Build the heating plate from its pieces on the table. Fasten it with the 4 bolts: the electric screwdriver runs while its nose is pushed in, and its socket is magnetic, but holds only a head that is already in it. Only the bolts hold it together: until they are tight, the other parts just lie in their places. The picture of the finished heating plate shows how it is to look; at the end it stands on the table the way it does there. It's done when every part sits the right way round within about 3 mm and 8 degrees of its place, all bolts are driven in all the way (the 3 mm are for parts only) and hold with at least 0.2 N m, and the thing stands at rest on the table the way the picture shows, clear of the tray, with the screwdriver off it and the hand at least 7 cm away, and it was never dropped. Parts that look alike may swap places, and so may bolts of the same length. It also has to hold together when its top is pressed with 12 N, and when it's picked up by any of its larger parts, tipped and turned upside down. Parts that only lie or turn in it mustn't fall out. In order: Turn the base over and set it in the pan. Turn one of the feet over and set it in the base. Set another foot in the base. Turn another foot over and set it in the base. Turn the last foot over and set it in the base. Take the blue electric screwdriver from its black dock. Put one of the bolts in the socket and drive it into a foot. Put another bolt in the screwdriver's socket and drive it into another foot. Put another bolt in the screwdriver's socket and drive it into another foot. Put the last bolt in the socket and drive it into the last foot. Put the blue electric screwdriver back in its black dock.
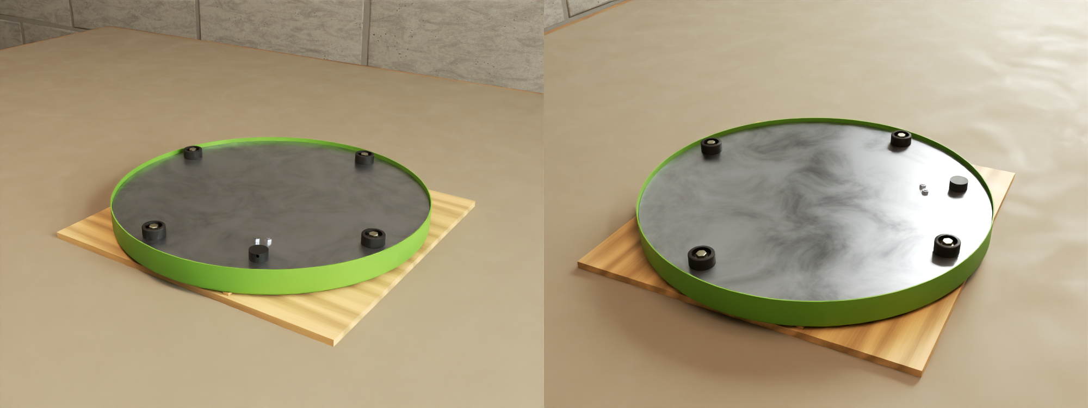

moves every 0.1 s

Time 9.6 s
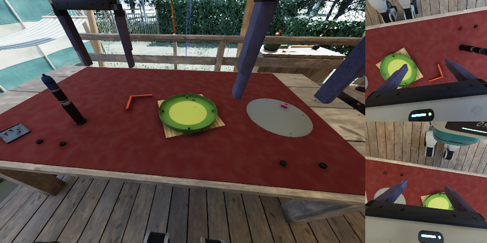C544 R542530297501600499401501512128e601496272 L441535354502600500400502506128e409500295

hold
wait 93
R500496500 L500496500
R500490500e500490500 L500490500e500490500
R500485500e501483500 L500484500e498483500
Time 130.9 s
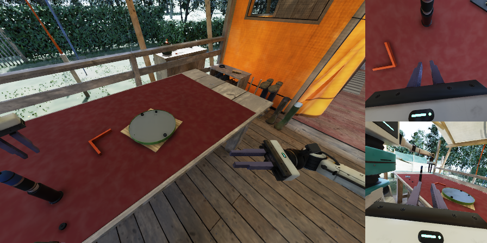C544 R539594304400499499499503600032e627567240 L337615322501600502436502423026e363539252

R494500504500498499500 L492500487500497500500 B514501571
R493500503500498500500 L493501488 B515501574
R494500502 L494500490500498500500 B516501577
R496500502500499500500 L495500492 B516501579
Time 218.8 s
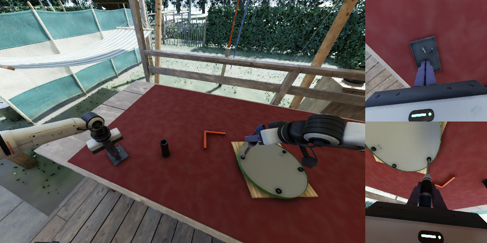C544 R578611340491583555401499486031e630530250 L414649338500600497573502568003e377554278

hold
hold
R501507499
hold
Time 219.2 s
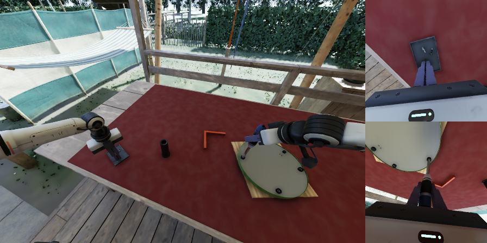C544 R578611340491583555401499486031e630530250 L414649338500600497573502568003e377554278

hold
hold
hold
R501507499
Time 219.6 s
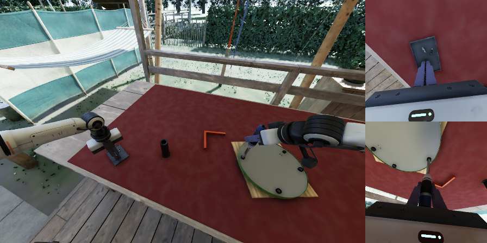C544 R578611340491583555401499486031e630531250 L414649338500600497573502568003e377554278

hold
hold
hold
hold
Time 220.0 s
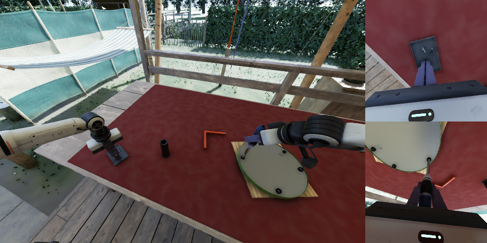C544 R578611340491583555401499486031e630531250 L414649338500600497573502568003e377554278

hold
hold
hold
hold
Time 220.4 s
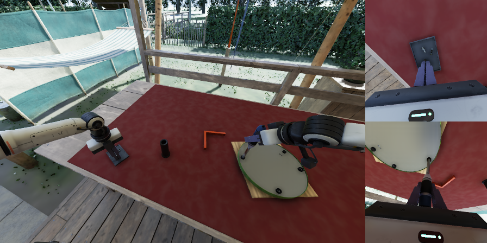C544 R578612340491583555401499486031e630531250 L414649338500600497573502568003e377554278

hold
hold
hold
hold
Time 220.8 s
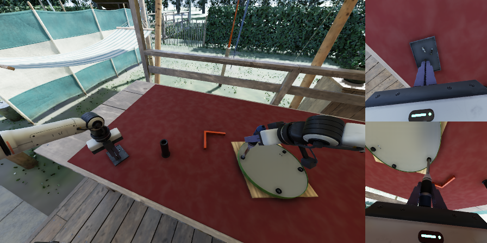C544 R578612340491583555401499486031e630531250 L414649338500600497573502568003e377554278

hold
hold
R501506498
R501507498
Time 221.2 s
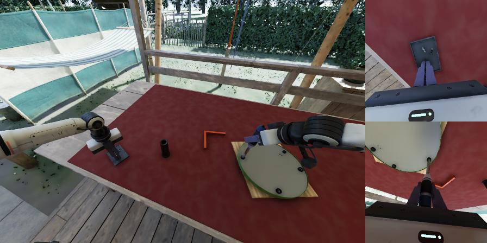C544 R578612340491583555401499486031e630531250 L414649338500600497573502568003e377554278

hold
hold
hold
hold
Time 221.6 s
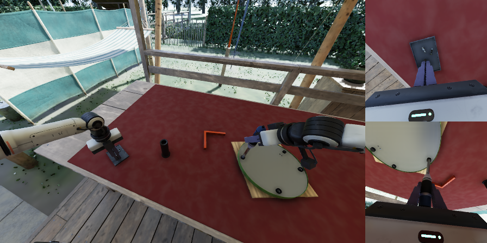C544 R578612340491583555401499486031e630531250 L414649338500600497573502568003e377554278

R501507499
hold
hold
hold
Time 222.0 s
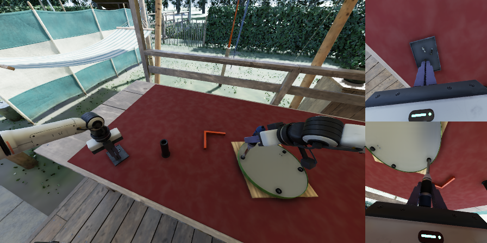C544 R578612340491583555401499485031e630531250 L414649338500600497573502568003e377554278

hold
hold
hold
R501507498
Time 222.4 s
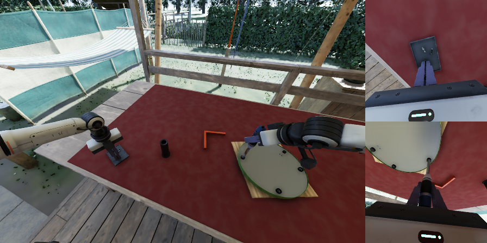C544 R578612340491583555401499486031e630531250 L414649338500600497573502568003e377554278

hold
hold
hold
hold
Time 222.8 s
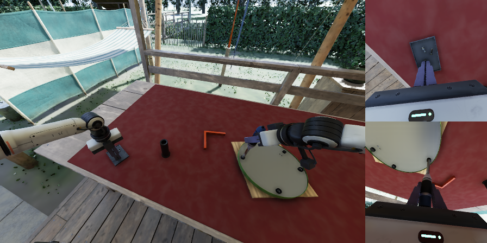C544 R578612340491583555401499486031e630531250 L414649338500600497573502568003e377554278

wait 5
R501507499
hold
hold
hold
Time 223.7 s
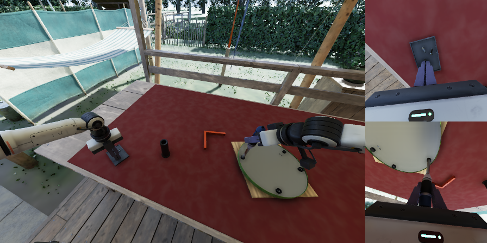C544 R578612340491583555401499486031e630531250 L414649338500600497573502568003e377554278

hold
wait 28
R501505499 L500497500
R501498500 L500487501
R500490501 L504479501500504497500
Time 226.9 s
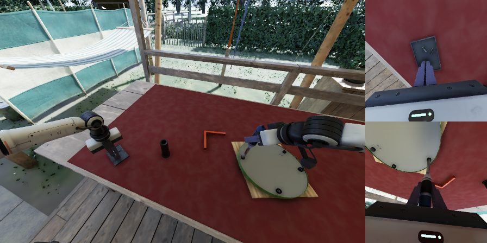C544 R578612340491583555401499486031e630531250 L414648337499600497573503568003e376553277

R499481500 L514477497501513490500
R490471498500501499500 L522480493502522483500
R473475495500504499500e491485516 L527488492502527479500
R458482493500506500500 L529495492502528478500
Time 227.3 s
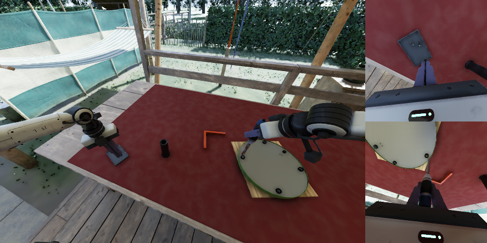C543 R573602339493583555401499489031e628526253 L422638335521598496588483543003e373551273

R453485492500507500500 L529497491503528477500
R452486491500507500500 L529496490506528477500
R451486491500507500500e467482540 L531496490509527476500
R451487492500507501500 L532495490512525476500e502509499
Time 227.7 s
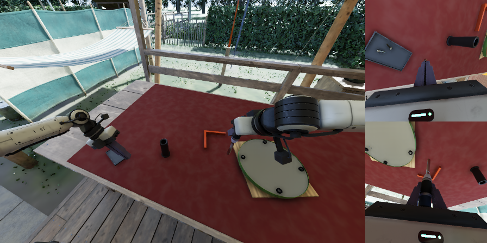C544 R551595335500583555400499500031e616518270 L435635330550586488586450502003e373555272

R451487493500506501500 L532494490515523475500
R452488492500506500500 L533494490518520474500
R452488491500507500500 L534494490520517474500
R452489491501506501500 L534493490523515475500
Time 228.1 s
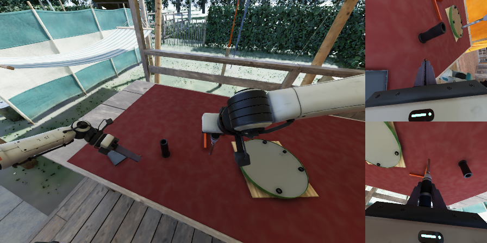C544 R530590331505583555401499511031e595512285 L450633325576564488556426462003e374562270

R455493491501505501500 L536493490526511477500
R461500491500504500500e454495515 L538492490528507478500
R471508493500502500500 L539492491531502481500
R483510495 L541492491533498484500
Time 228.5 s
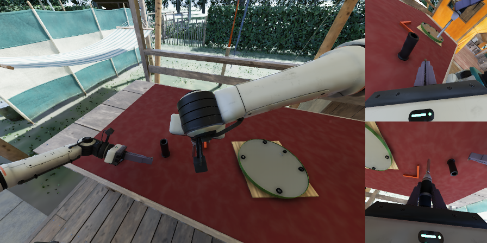C544 R514589327509583555401499517031e576510293 L464630321591541497528434431003e374570263

R493506497500500501500 L543493490535496489500
L545495489535494495500
L545497490534491501500
L543498494529491504500
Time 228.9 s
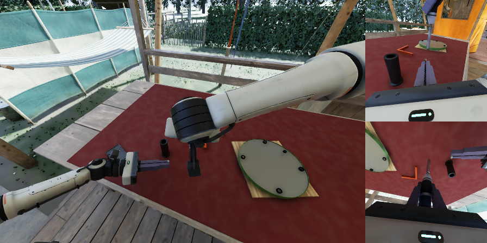C544 R511591326508583555401498517031e574511293 L487628317594523525530480407003e376580252

L537500500518494503500
L531503505508497501500
L524504506
L518504505
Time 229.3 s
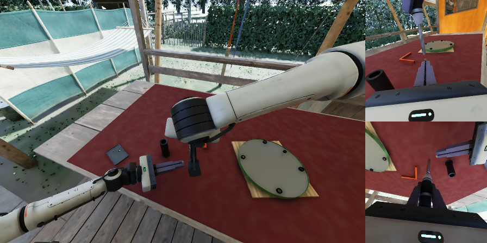C544 R511591326508583555401498517031e574511293 L500629318592520534536497407003e383589252

L512503504500500501500
L507501502
L503501501
L501500500
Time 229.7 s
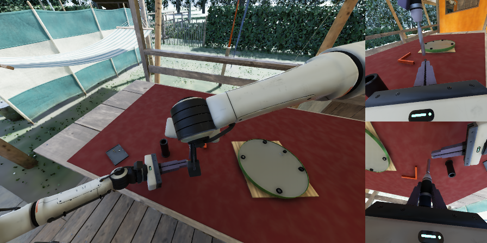C544 R511591326508583555401498517031e574511293 L505630320591521535536498407003e386591255

hold
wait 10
L502499501
L504499502
L505499503
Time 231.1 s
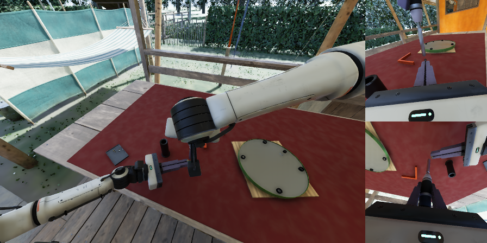C544 R511591326508583555401498517031e574511293 L506630320592521534536498407003e386591255

L505498503
L505498503
L505498503
L503499502
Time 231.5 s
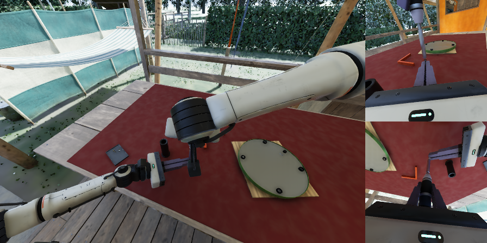C544 R511591326508583555401498517031e574511293 L508629321592521535536498407003e387591258

hold
hold
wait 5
L500499500
L500497500
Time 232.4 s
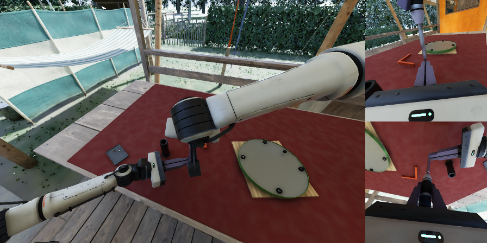C544 R511591326508583555401498517031e574511293 L508629322592521535536498407003e387591258

L500496500
L500497500
R499499500500495500500 L501497499
R498499500500485499500
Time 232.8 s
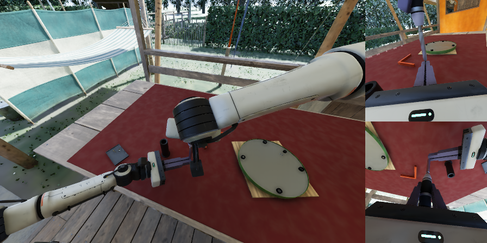C544 R510591327505583556401499510031e575511293 L508627321591521535536498407003e387590259

R496500500500472500500
R494500499500461500500
R494500497500457500500
R494500496500458500500e540503480 L500499500
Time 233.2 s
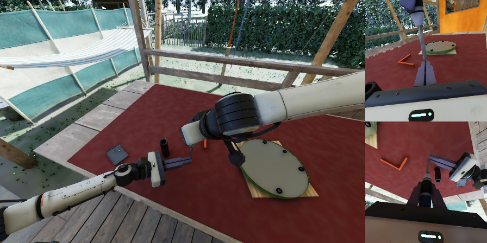C544 R507591328473583549411498454031e593514287 L508628321591521534536498407003e386590259

R495500495500461499500
R496500496501468499500e519502487
R498501496500475499500
R499500498500486499500 L500498501
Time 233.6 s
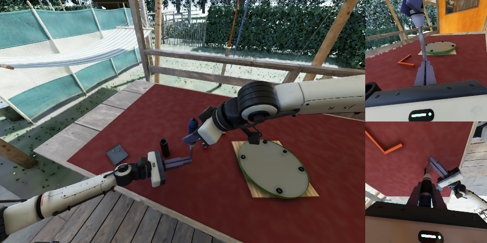C544 R505591327456583534438499421031e603515281 L508627321592521534536498407003e387590259

L499499501
R500499499500499499500
hold
hold
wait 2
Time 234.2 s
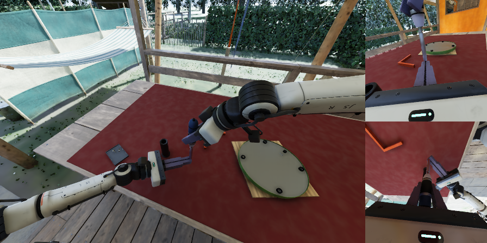C544 R505591327454583532442499419031e604516281 L508627322592521534536498407003e386589259

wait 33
L499500500500500500514
L499500500500500500512
hold
hold
hold
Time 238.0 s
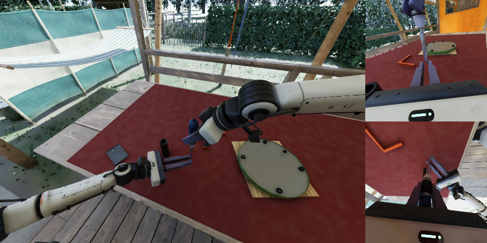C544 R505591327455583532441499419031e604515281 L508627322592521534536498407015e386589259

R502493500500501500500 L493499497
R506485500500503500500 L483498494501501500507
R522486500500510500500 L474498495509508503500e487488492
R540495501500518500500 L470498498518516507500
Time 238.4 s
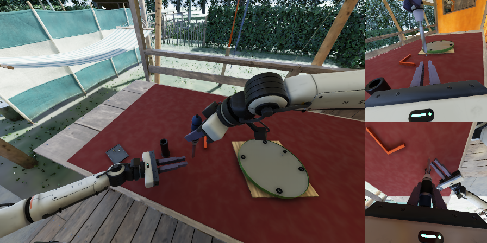C544 R510587327458583535436499424031e607513278 L501627320593521531531504405015e383587256

R552501502500522500500 L469499503523521511500
R555503501500523500500e527502471 L469501506525524513500
R555501501500524500500 L466504508524525516500
R555501500499524500500 L461508509522524518500
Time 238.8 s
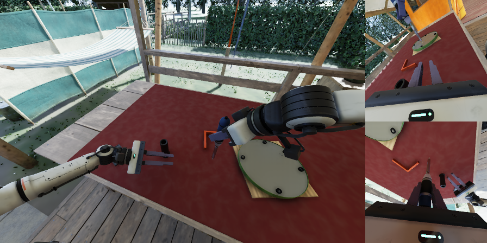C544 R531588327469583547415499447031e619515265 L488627322595530510499537407022e380579263

R555501501499524499500 L456511511520523521500
R556501501500524499500 L451512513518522523500
R556501500500524500500e515508472 L448512516516519525500
R556501499500524500500 L447510518513516526500
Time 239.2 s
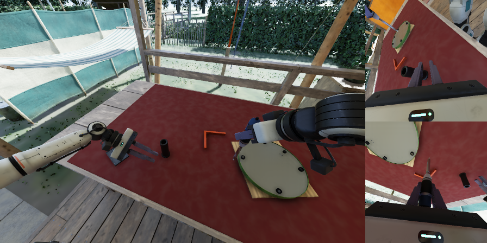C544 R559589326491583555401498485031e628520252 L464633329577563492449554433022e379570271

R556501498500524499500 L446507520511514526500
R556501498499524499500 L447505521510512525500
R555501498499524500500 L447502520508509525500
R555502498500524500500 L446499520507506525500
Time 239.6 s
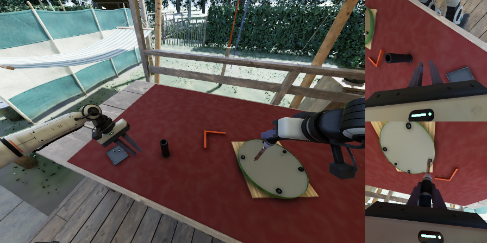C544 R584590324511583554403498522031e632525241 L439635338546588491421537452022e379563277

R555502497500524499500e504506484 L447497520507505525500
R556501497500524499500 L448495519506504524500e500486508
R555500497500524499500 L452503517505502522500
R553502496500524500500 L459514516505502519500
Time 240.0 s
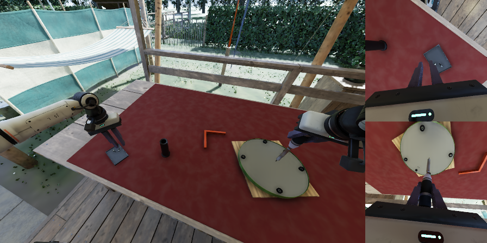C544 R608590322530583547417499556031e634527235 L415632347512599498409510459022e379556280

R553502495500524500500 L474523510503502512500
R554501496500523499500 L490524504
R554501496500523499500 L498518500501500501500
R553500496500524500500
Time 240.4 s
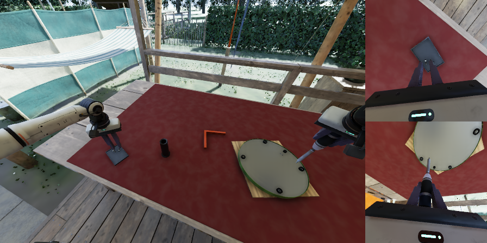C544 R629591319543583535439499579031e635530233 L408641350501600500408502461022e381559282

R542507496500519500500e499497505 L501501500
R526519497500511499500
R512521499500505499500
R503517500
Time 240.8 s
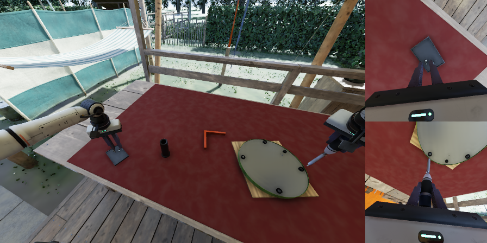C544 R645598318551583523461499592031e634530235 L408642350501600501408502460022e381559281

R499509501500500500500
hold
hold
hold
hold
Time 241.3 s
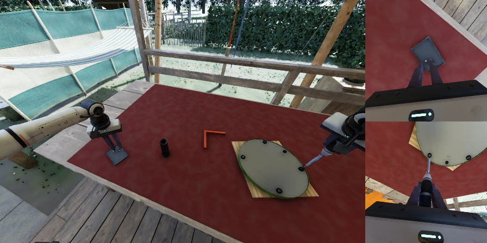C544 R644601318551583523461499592031e634530235 L408642350501600501408502460022e381559281

hold
hold
hold
hold
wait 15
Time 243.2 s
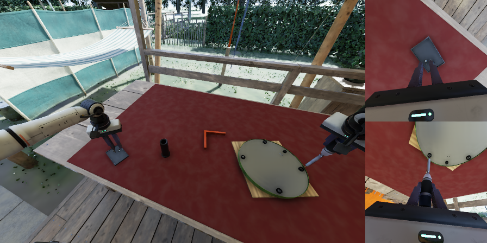C544 R644601318551583523461499592031e634530235 L408642350501600501408502460022e381559281

hold
hold
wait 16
R500500500 L500501499500500500490
R500503500 L502505495500499500500
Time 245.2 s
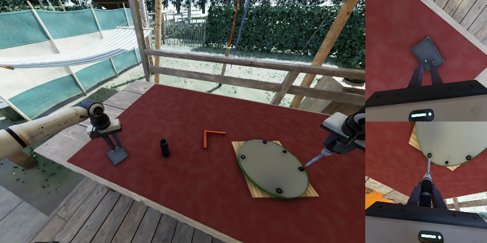C544 R644601318551583523461499592031e634530235 L408642350501600501408502460022e381559281

R500506500 L504510492
R500508499 L504511493500499500500
R500508499 L503510495
R499506500 L501508497
